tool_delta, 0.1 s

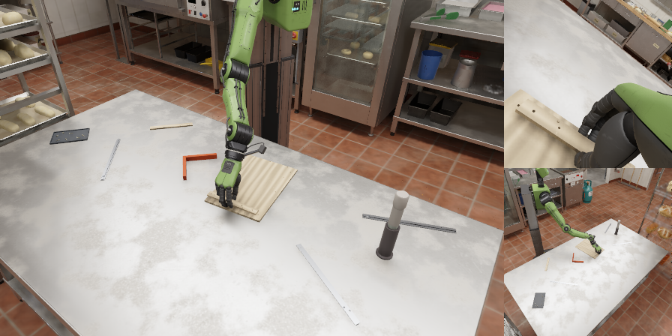R -68 822 937, 1 100 -5, -44 -4 -90, 19, tips 15 30 124, 24 65 126, 7 64 126, -10 41 61. Base. Camera 845, 0 59 81, 100 0 0

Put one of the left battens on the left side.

R498500503500500500507t500495500i500503500m500503500r500500501 B500500500
